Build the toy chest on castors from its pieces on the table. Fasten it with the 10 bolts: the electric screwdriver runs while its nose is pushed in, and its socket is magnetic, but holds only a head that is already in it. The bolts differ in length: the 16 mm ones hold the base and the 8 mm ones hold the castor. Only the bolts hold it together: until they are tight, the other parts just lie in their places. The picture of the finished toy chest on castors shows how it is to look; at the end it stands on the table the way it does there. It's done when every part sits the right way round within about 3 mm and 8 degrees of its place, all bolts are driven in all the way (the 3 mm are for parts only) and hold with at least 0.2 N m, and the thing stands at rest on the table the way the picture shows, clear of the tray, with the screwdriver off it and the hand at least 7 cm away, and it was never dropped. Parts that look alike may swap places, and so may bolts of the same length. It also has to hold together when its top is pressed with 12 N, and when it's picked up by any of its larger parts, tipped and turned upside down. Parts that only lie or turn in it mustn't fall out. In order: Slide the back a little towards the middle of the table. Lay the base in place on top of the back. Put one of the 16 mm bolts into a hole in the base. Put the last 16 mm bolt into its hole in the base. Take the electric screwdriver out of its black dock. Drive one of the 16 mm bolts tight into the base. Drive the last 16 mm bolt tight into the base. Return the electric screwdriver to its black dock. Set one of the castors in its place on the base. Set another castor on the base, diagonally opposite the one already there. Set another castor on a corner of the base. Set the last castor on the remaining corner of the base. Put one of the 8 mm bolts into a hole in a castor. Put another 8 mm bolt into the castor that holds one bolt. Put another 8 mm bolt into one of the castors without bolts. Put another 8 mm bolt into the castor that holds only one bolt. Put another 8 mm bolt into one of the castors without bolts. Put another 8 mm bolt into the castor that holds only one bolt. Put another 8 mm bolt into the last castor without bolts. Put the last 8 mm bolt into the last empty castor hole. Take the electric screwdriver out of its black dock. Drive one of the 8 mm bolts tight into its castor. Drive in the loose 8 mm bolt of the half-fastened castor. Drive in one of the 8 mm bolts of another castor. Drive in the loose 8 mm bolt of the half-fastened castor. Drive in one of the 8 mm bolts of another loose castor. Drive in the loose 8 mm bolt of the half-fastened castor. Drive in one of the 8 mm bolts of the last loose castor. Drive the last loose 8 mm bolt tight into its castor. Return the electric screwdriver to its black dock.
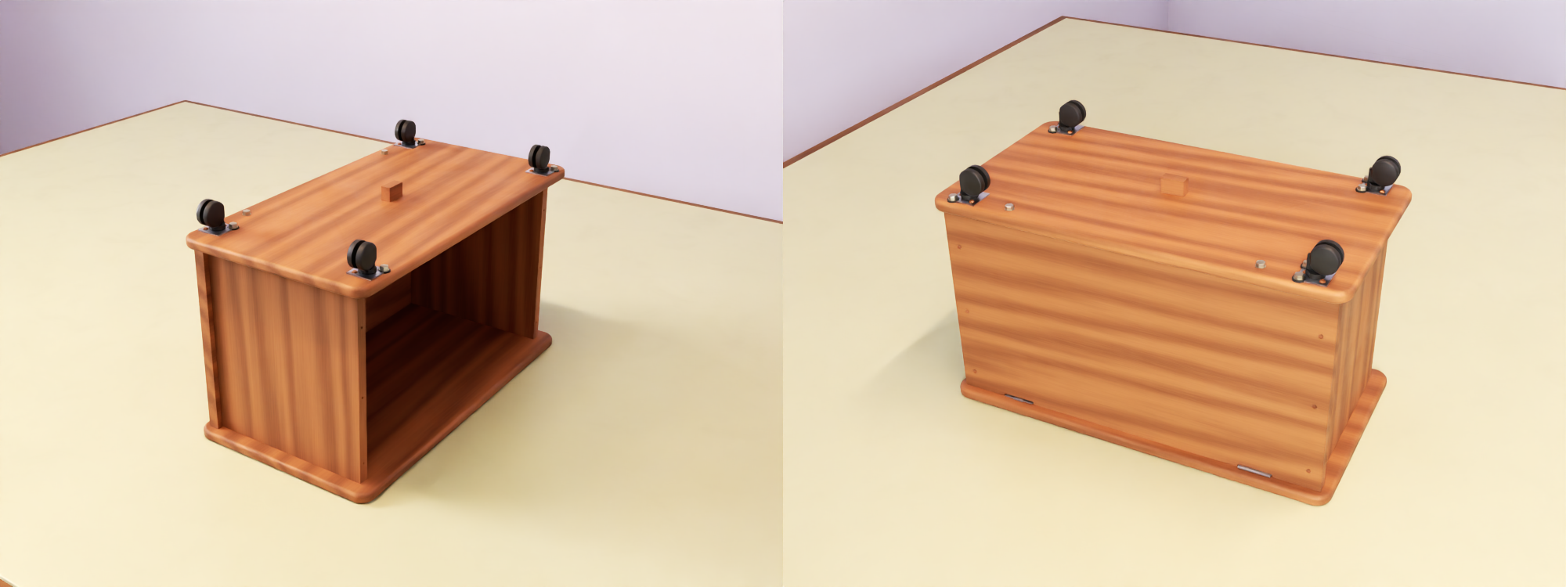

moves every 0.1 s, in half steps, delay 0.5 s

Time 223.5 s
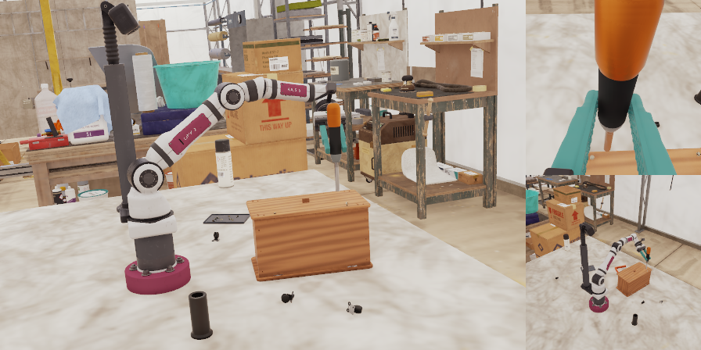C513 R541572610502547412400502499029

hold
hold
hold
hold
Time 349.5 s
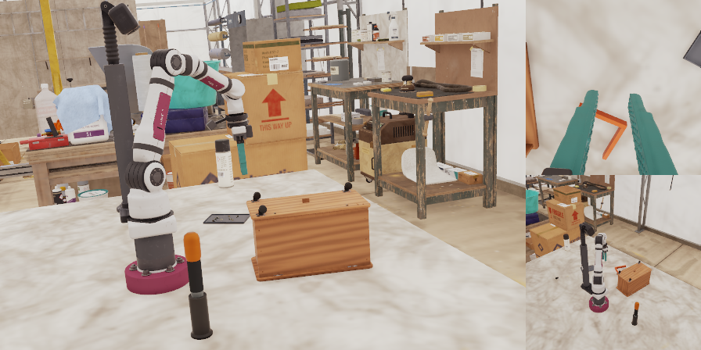C513 R478601695506600497491503600031

R415528574503502498500
R413528568
R409528561503502498500
R405526556
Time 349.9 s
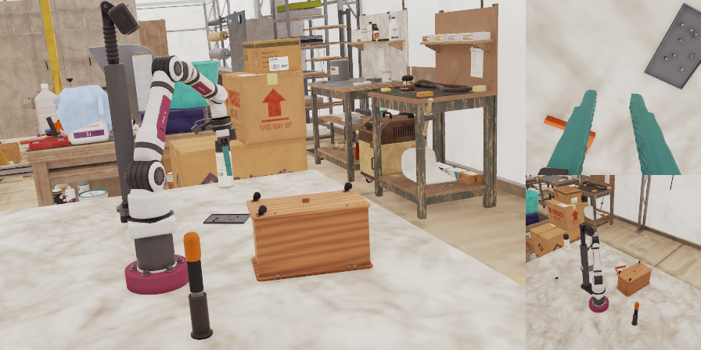C513 R464605717509600498493502600034

R402528551503502498500
R399532547
R395536542502500499500
R394538535502502499500
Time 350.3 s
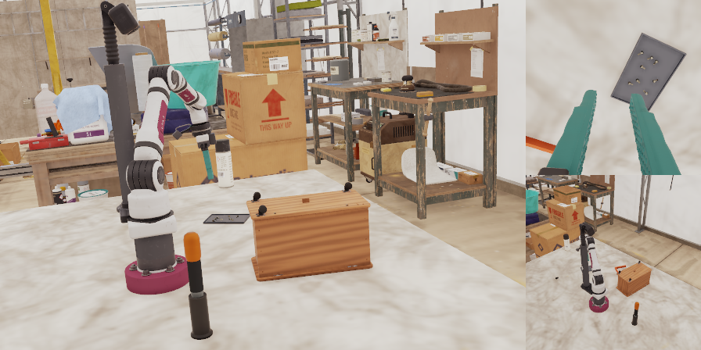C513 R447611732512599498495502600034

R392540529502502499500
R394540525
R395542520503500498500
R396544517503502498500
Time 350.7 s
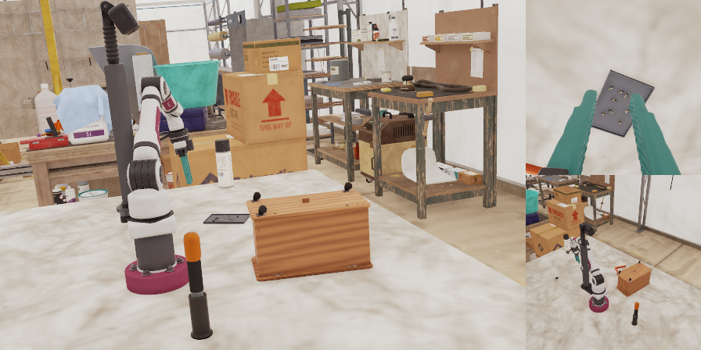C513 R427616742514599499496502600034

R396548514
R401550514502502499500
R409550508
R423548504
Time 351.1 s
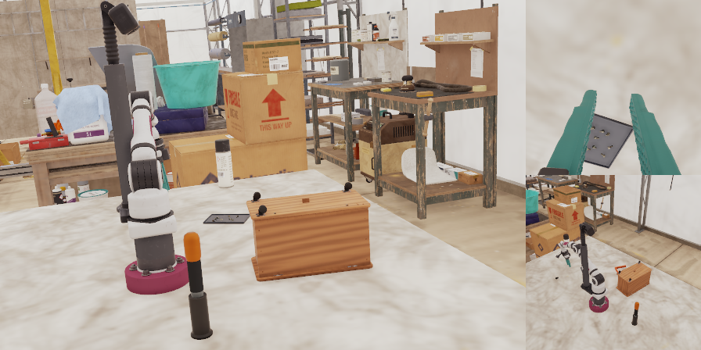C513 R405624749516599499497502600034

R442542503503500501500
R461536502
R478526503
R491516504500500500500
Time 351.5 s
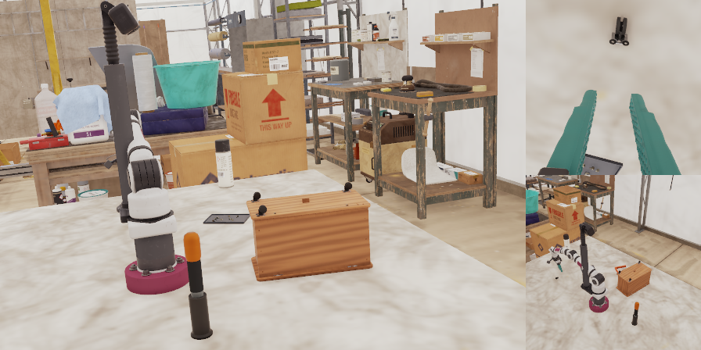C513 R387632751518598499499501600034

R497508502
hold
hold
hold
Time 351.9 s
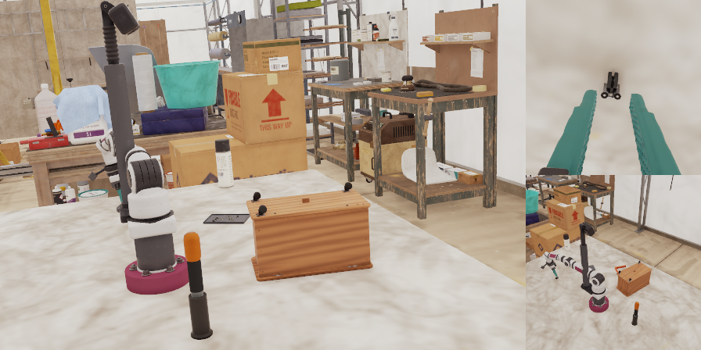C513 R372641752520598500499500600034

hold
hold
hold
hold
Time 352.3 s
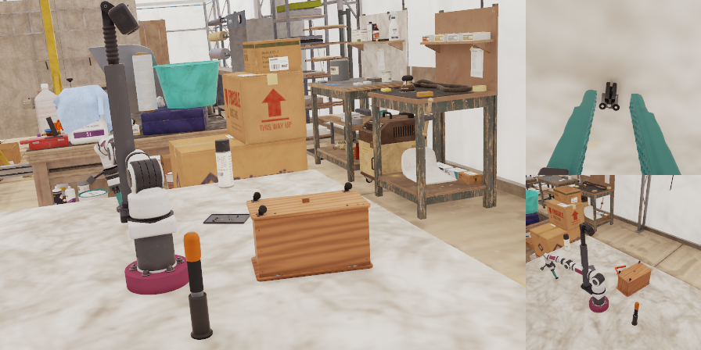C513 R370644752520598500499500600034

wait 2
R500500500500500500503
R502502499
R502506499500502500495
R503512498
R503514498499500503487
R503516498499500503500
R504518499
R504520499
R503518498
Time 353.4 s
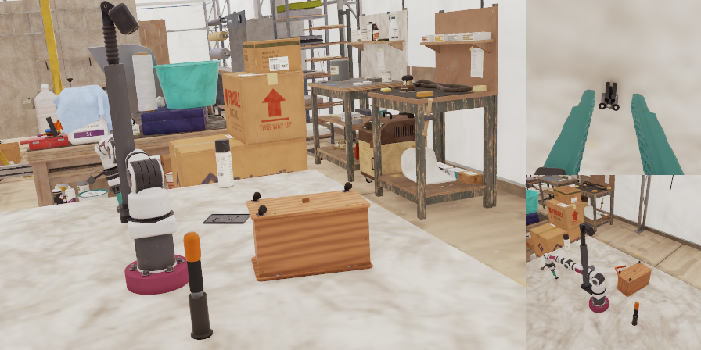C513 R371645752520598500500500600037

R502512499
R501508502500502500503
R501506502
R500504500500500500500
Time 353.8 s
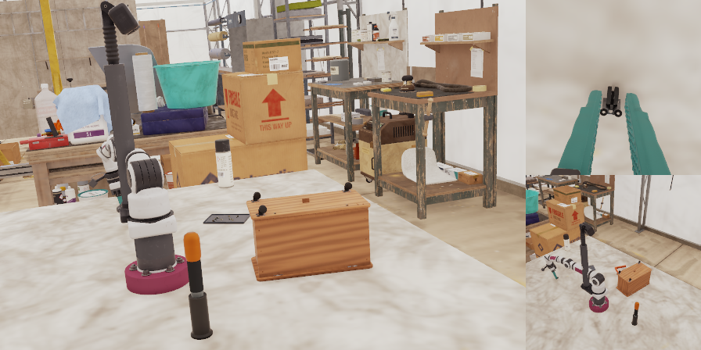C513 R371648751518598499500501600024

R500502500500498500495
hold
hold
R500500500500502500476
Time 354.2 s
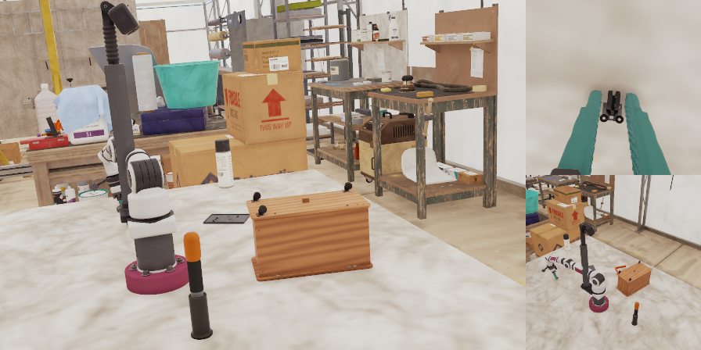C513 R372651751518598499501501600024

hold
R500500500500500500500
hold
hold
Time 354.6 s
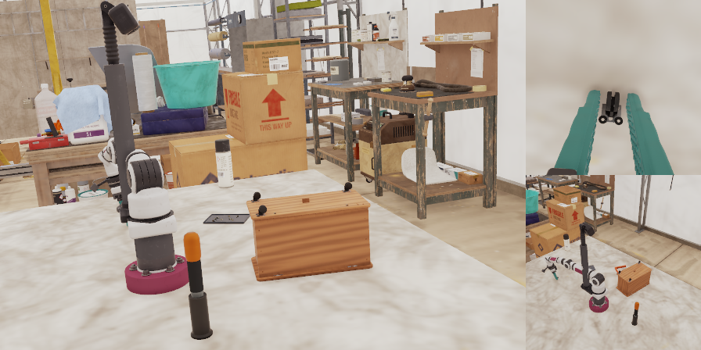C513 R372652751519598499500501600024

hold
hold
hold
hold
